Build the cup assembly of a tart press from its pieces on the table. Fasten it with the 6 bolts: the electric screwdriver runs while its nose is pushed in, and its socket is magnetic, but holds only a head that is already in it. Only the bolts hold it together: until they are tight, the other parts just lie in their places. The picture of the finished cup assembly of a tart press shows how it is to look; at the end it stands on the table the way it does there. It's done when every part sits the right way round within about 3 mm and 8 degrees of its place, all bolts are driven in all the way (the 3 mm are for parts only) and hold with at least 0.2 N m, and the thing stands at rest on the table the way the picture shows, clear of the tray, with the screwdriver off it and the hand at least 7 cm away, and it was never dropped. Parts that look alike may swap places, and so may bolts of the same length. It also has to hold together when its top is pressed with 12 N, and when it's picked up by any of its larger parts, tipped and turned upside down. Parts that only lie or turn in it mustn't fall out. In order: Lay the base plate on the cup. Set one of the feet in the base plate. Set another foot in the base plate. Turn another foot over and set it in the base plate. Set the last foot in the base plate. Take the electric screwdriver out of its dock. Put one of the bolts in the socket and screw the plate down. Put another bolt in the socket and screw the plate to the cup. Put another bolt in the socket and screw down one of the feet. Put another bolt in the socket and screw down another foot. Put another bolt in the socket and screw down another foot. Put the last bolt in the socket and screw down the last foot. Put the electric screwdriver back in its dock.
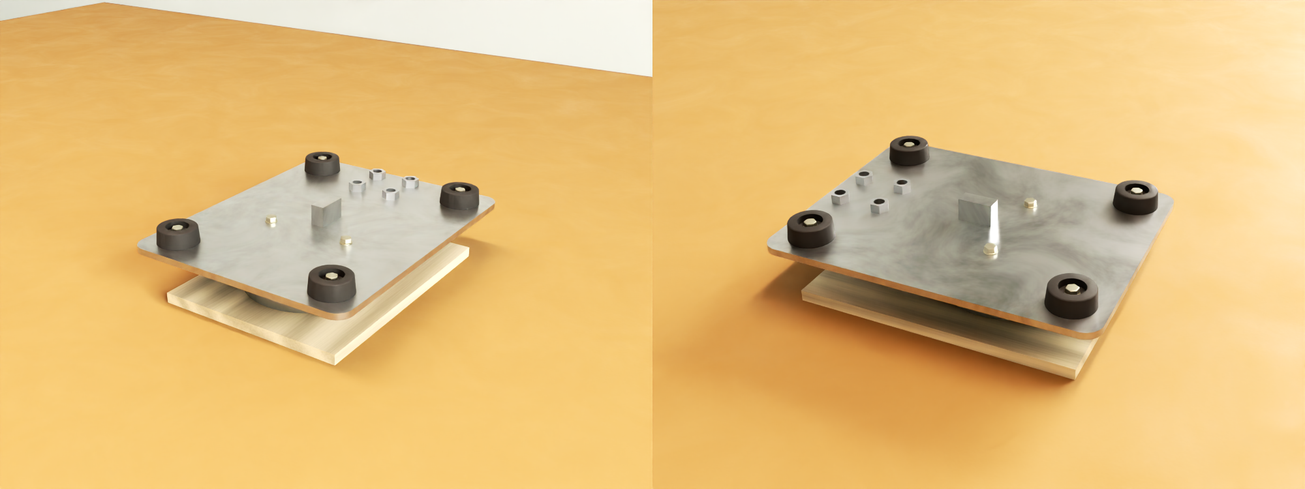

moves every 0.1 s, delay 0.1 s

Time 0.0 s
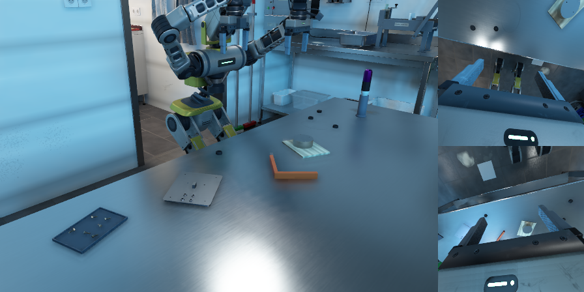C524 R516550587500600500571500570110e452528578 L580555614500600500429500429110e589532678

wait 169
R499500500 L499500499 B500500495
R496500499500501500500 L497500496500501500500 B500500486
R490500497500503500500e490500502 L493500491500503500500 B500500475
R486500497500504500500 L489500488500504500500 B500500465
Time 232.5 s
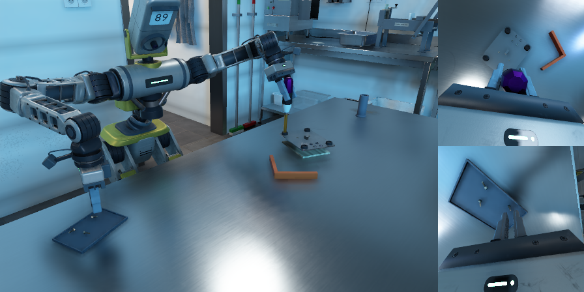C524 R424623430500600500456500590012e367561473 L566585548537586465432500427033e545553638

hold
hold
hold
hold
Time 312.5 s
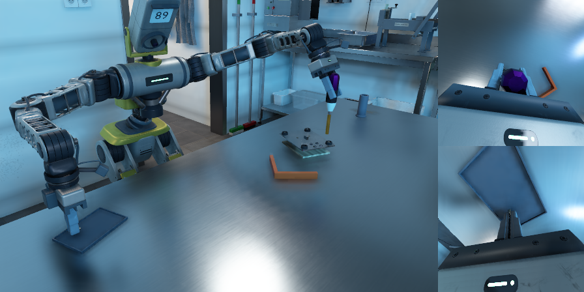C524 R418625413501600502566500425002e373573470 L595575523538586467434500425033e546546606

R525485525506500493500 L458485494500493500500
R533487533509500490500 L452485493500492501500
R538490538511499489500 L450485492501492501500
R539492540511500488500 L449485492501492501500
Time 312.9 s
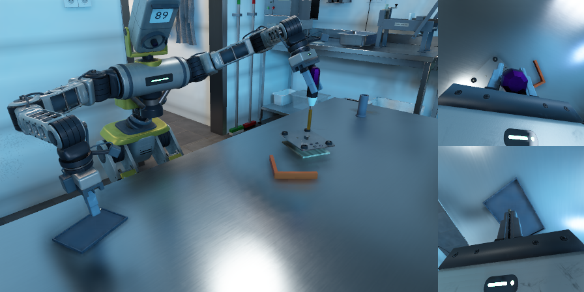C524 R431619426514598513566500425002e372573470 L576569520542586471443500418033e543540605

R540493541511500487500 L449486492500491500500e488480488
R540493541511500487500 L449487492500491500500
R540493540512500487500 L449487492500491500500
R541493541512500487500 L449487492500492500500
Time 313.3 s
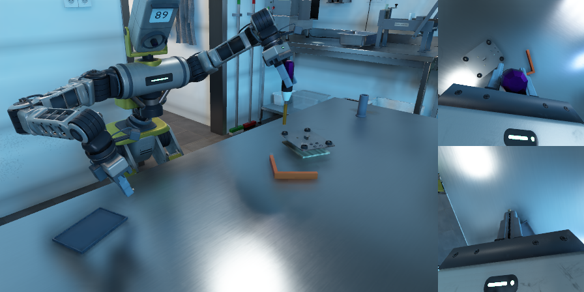C524 R447616444531591528566501425002e372576470 L554564517545586477454501411033e538532599

R541492541511500487500e504504499 L449487492500492500500
R540492540511500487500 L449487491500492500500
R540492540511500487500 L450488491500491500500
R540492540511500488500 L455490492500492500500
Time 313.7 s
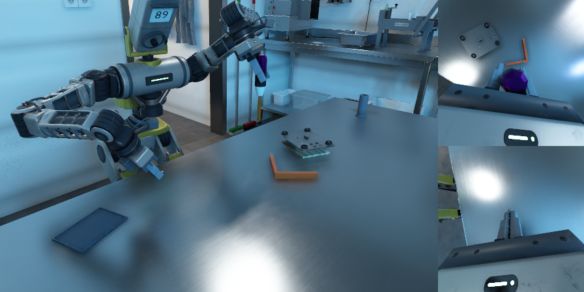C524 R465613461547578542566500425002e375578469 L532559513548586483466501406033e529525589

R539491540511500488500 L463494494499494500500e478489484
R539490539511500487500e512510498 L473499496499496500500
R539490539511500487500 L484503497500497500500
R540489539511500487500 L492504498
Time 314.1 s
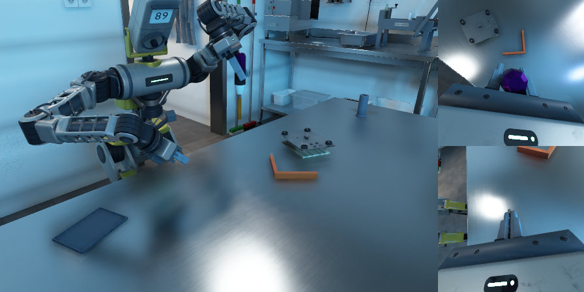C524 R481609478559561553567501426002e380583469 L520558511549586486472500404033e522522584

R539490540511500487500
R538490540511500487500 L500502500
R538490539511500488500
R538491538511500488500
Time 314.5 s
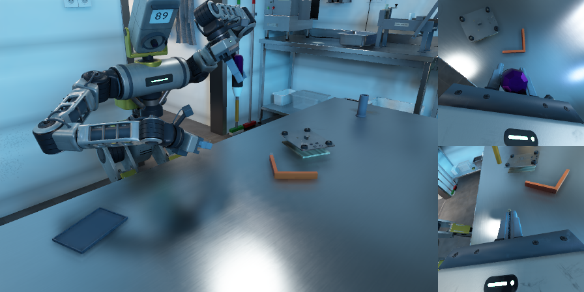C524 R498605495568540562567501426002e389591469 L520560511549586486473500404033e522522583

R537491536510501489500
R533493532509501490500e526516506
R526495526507500492500
R519497519504500495500
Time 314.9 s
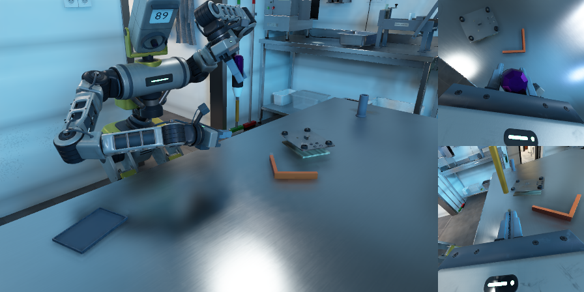C524 R512601509572521566567501426002e400598472 L520559511549586486473500404033e522522583

R512499512502500497500
R507500506
R503500502
hold
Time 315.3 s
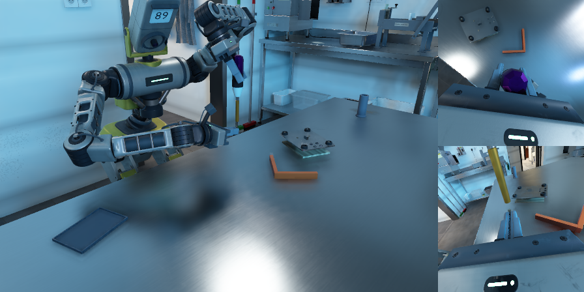C524 R516601512573518566567501426002e404600473 L520560511549586486473500404033e522522583

hold
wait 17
L499501500
L499504501
L499506501
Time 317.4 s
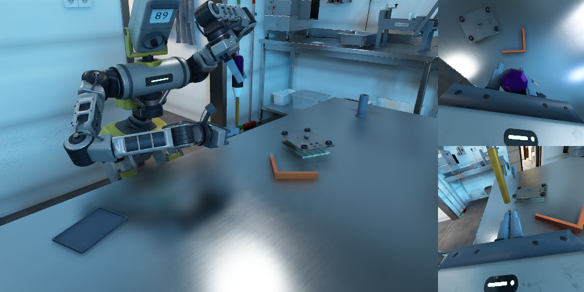C524 R516601512573518566567501426002e404599473 L520560511549586486473500404033e522522583

L499506500
L499506500
L500505500
L500503500500501500500
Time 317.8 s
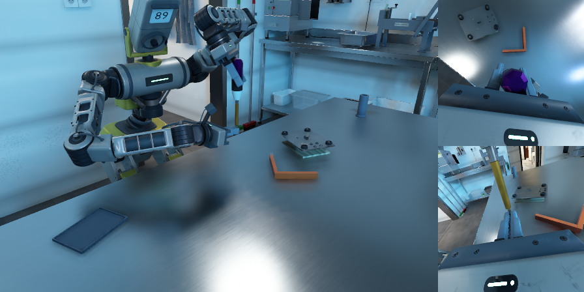C524 R516601512573518566567501426002e404599473 L519563511549586486473500404033e523523583

L500502500500502500500
L499501500500505500500
L499500499500508500500
R500498500 L499500499500509500500
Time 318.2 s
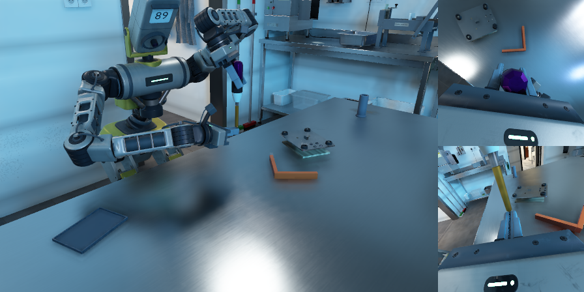C524 R516601512573518566567501426002e404599473 L519564511549586484468500405033e525524584

L499500499500509500500
L499500499500509500500
L499499499500509500500
L499499499500508500500
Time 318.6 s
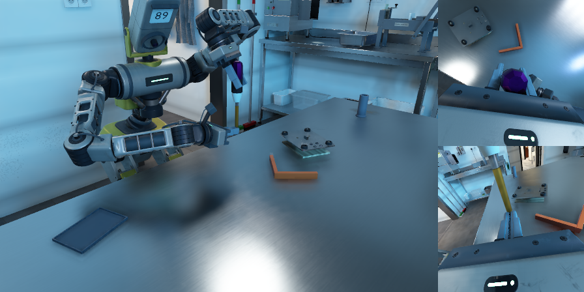C524 R516601512573518566567500426002e404599473 L519564510546586477455500411033e527525587

L500499499500508500500
L499500499500509500500
L500500500500509500500
L500499500500508500500
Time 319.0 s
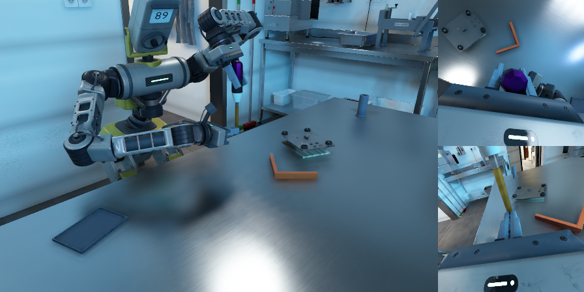C524 R516601512573518566567500426001e404599473 L519564510543586472444500417033e529526589

L499499499500507500500
L499500499500505500500
hold
L500500500500501500500
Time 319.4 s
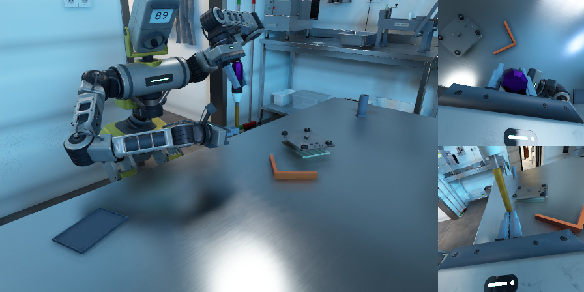C524 R516601512573518566567501426001e404599473 L519564509540586468437500422033e531527590

hold
L500500501
hold
hold
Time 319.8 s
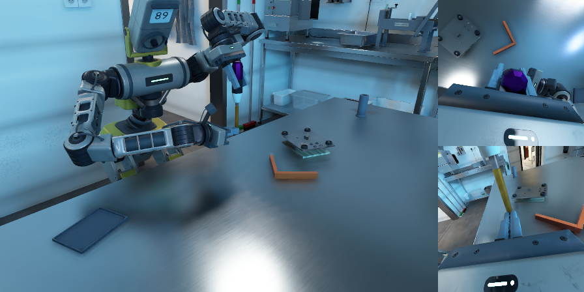C524 R516601512573518566567500426001e404599473 L519564510540586467437500423033e531527590

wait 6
R500500500500500500515
hold
hold
hold
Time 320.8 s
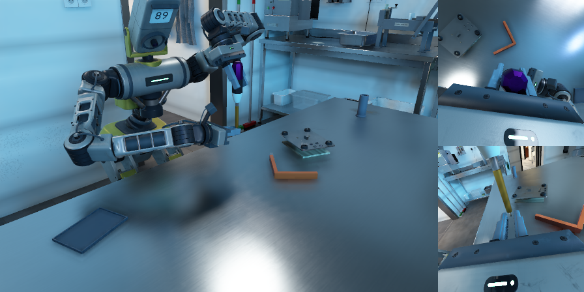C524 R516601512573518566567500426016e404599473 L519565510540586468437500423033e531527590

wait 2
L500498500
L500495500
L502492502
L507490505
